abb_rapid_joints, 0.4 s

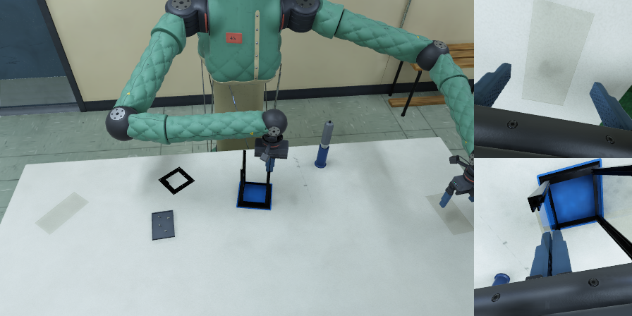R joints 73 26 -81 111 76 -96 94, 660 45 149, 1 0 -100, -19 -98 0, 2. L joints 66 66 -73 75 -98 82 15, 805 698 71, 0 1 -100, -13 99 0, 105. Torso joints 660. Base. Camera 1534 -140 1114, -69 5 -72, 8 100 -1
T_ROB_R: MoveAbsJ [73.5,26.2,-80.9,111.2,75.8,-96.4,94.1], vmax, fine, tool0;
T_ROB_R: g_MoveTo 1.8;
T_ROB_L: MoveAbsJ [66.3,66.5,-73.5,75.2,-97.9,82.1,15.1], vmax, fine, tool0;
T_ROB_L: g_MoveTo 105.5;
Set_torso [660.4];
Set_base [0.0,0.0,0.0];

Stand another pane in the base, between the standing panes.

T_ROB_R: MoveAbsJ [73.6,26.2,-81.0,111.3,75.6,-96.5,94.2], vmax, fine, tool0;
T_ROB_R: g_MoveTo 17.8;
T_ROB_L: MoveAbsJ [66.3,66.6,-73.4,75.4,-97.9,82.1,15.2], vmax, fine, tool0;
